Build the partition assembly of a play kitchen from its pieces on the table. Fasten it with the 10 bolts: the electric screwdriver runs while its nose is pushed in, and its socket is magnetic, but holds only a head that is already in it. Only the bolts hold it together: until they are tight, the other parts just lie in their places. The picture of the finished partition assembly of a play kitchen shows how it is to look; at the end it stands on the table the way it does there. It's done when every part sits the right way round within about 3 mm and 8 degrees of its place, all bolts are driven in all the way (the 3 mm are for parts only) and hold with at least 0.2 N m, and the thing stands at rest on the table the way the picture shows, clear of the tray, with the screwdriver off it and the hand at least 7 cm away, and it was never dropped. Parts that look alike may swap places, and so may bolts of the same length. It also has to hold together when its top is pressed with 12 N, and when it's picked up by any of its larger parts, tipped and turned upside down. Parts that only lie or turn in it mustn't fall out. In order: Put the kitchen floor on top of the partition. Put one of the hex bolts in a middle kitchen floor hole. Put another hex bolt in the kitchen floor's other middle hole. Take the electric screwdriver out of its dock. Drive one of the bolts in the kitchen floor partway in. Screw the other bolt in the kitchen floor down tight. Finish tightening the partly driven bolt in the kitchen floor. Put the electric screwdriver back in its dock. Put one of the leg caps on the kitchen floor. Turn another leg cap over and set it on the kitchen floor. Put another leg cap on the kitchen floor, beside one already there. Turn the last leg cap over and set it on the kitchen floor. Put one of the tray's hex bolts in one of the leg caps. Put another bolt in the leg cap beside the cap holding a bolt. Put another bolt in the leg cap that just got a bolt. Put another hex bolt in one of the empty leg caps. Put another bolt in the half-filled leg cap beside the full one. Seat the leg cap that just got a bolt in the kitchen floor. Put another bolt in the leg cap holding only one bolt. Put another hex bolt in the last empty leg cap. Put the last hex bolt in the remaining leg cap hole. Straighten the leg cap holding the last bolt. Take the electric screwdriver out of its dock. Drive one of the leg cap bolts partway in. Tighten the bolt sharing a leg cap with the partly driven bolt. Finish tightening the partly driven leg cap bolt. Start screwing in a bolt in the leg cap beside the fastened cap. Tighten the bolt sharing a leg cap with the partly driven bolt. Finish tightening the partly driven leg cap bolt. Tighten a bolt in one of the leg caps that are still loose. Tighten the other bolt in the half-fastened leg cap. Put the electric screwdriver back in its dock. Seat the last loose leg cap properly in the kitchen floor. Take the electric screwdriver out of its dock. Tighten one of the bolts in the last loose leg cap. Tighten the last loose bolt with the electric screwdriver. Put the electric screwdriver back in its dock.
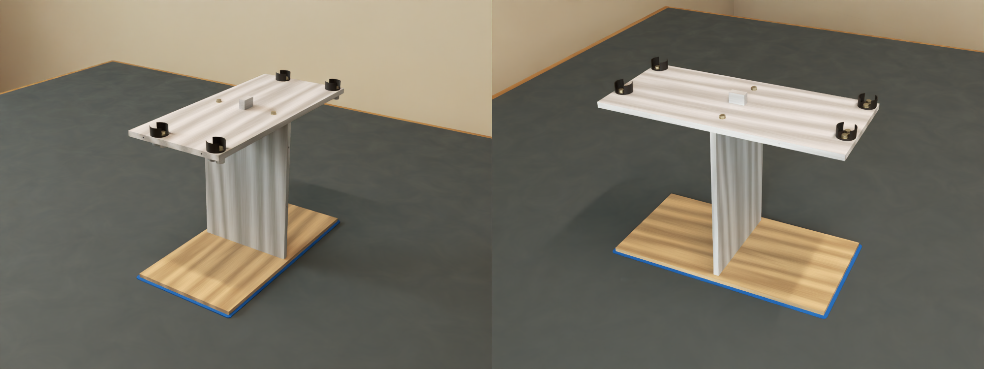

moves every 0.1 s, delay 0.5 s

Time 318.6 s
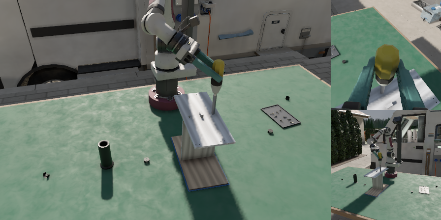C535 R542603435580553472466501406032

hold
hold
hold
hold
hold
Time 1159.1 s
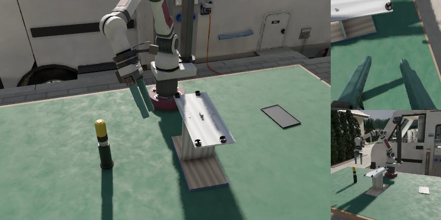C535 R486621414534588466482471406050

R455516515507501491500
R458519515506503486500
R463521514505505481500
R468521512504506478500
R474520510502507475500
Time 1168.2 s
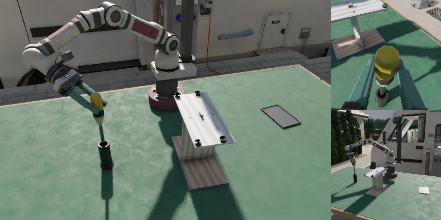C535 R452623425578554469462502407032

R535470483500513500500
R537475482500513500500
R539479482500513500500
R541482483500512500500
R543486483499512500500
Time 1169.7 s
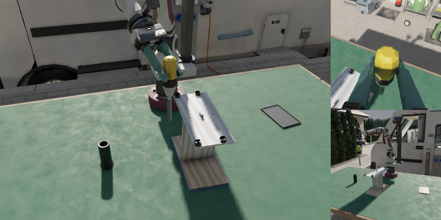C535 R507586401548554431417502444032

R503515500
R500510501
R500505501
R500503501
hold
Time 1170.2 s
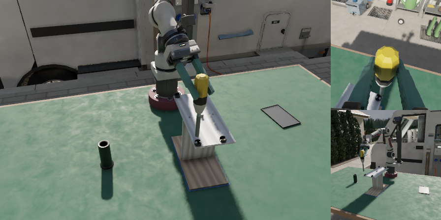C535 R525596394541554426412502452032

hold
hold
hold
hold
hold
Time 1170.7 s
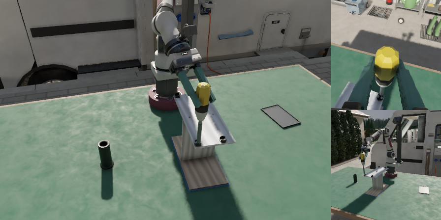C535 R525600394541554426412502452032

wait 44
R499499501
R497500504
R496501507
R497501505
hold
hold
hold
hold
hold
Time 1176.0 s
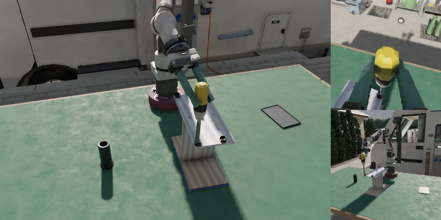C535 R524600396541554426412502453032

hold
hold
hold
hold
hold
hold
hold
hold
hold
R500500500
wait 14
R500500501
hold
hold
hold
hold
hold
hold
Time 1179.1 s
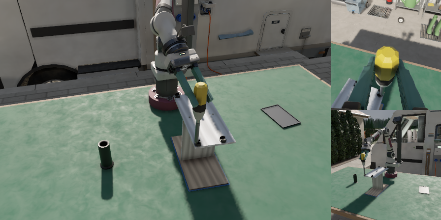C535 R524601396541554426412502452032

hold
hold
hold
hold
hold
hold
hold
hold
hold
R500499499
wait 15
R500501500
R500502500
hold
R500500500
hold
hold
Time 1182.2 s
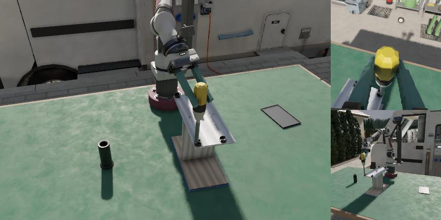C535 R524601396541554426412502452032

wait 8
R500500500
R500501500
hold
hold
hold
hold
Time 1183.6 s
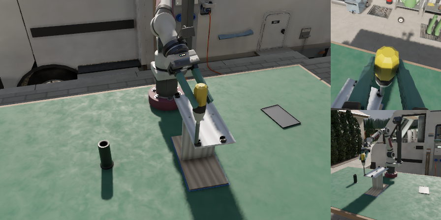C535 R524601396541554426412502452032

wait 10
R500503500
hold
R500503500
R500503500
hold
R501503500
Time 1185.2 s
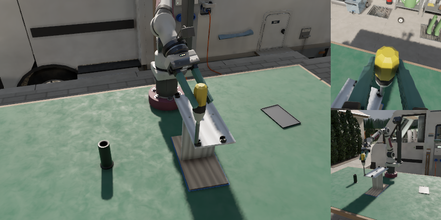C535 R524601396541554426412502452032

R500503500
hold
R500503499
hold
R501503500
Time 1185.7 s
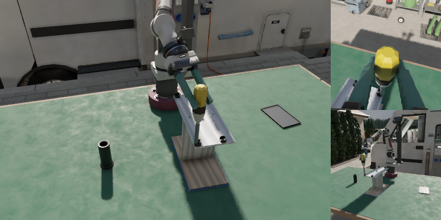C535 R524602396541554426412502452032

R501503500
hold
hold
hold
hold
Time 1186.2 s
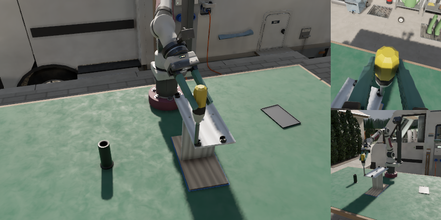C535 R524603396541554426412502452032

hold
hold
hold
hold
hold
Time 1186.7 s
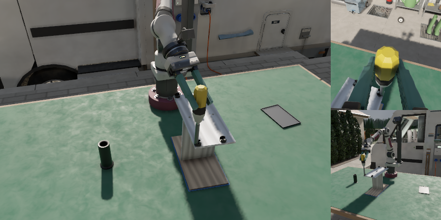C535 R524603396541554426412501452032

hold
hold
hold
hold
R500502500
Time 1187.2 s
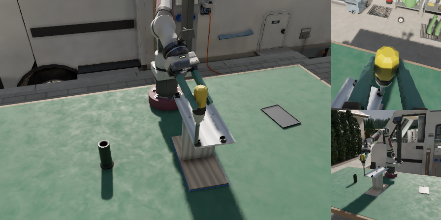C535 R524603396541554426412501452032

hold
R499503500
hold
R500503499
hold
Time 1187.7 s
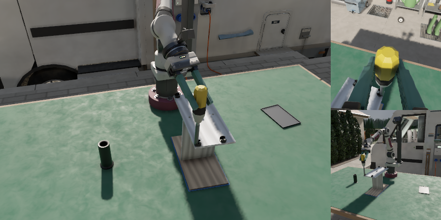C535 R524603396541554426412501452032

hold
hold
hold
R500503500
hold
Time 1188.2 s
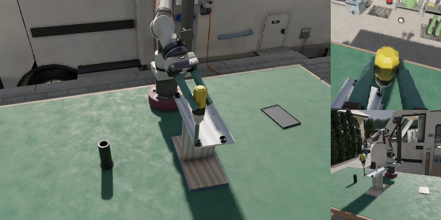C535 R524603396541554426412502452032

hold
hold
hold
hold
hold
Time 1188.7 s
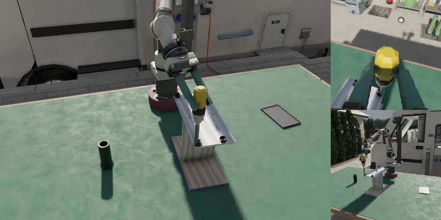C535 R524603396541554426412502452032

R500503500
hold
hold
hold
R500503499
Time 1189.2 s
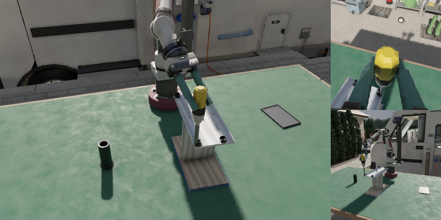C535 R524603396541554426412502452032

hold
hold
hold
hold
R500503500500501500500
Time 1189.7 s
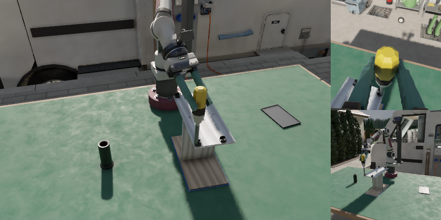C535 R524603396541554426412502452032

hold
hold
R500503499
hold
hold
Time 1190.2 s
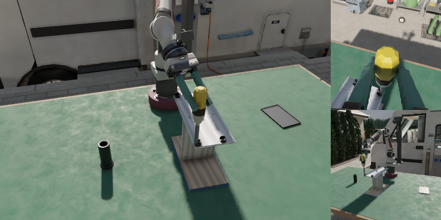C535 R524604396541554427412502452032

hold
hold
hold
hold
hold
hold
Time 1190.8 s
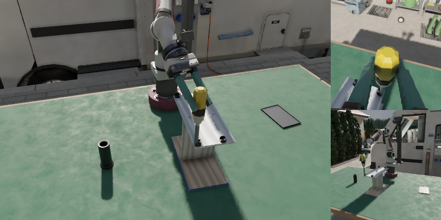C535 R524604396541554426412502453032

hold
R500504499
hold
R500503500
hold
R500503499
hold
R501501499500498500500
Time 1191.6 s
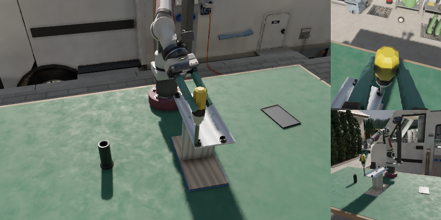C535 R524604396541554426412502453032

R501499500500497500500
R501498500500497500500
R501497499500498500500
R500495499
R499494500
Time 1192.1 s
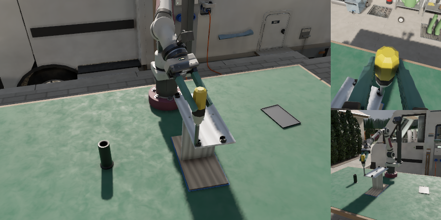C535 R524604396542554427412502452032

hold
hold
R500499500
hold
hold
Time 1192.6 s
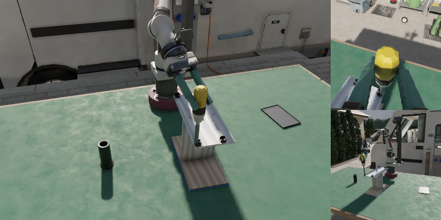C535 R524602396544554428414502449032

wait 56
R500499500
R501498500
R502496500
R503496501
R505497501
R506498501
R505499501
R504499502
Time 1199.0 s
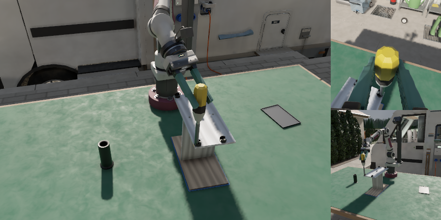C535 R524601396544554428414502449032

hold
hold
hold
hold
hold
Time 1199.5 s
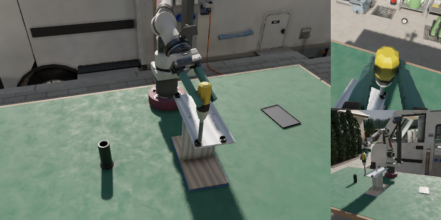C535 R526600396544554428414502449032

hold
hold
hold
hold
hold
hold
R500500500
hold
R499501500
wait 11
R500500500
R500502500
hold
hold
R500502500
hold
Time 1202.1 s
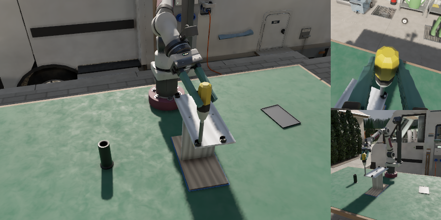C535 R527601397544554428414502449032

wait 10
R499502501
hold
hold
hold
hold
hold
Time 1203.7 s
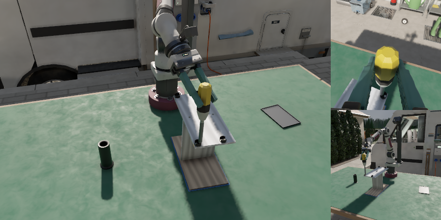C535 R526601397544553428414502449032

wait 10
R499504500
hold
hold
R500504500
hold
R500502501501500500500
R500503500
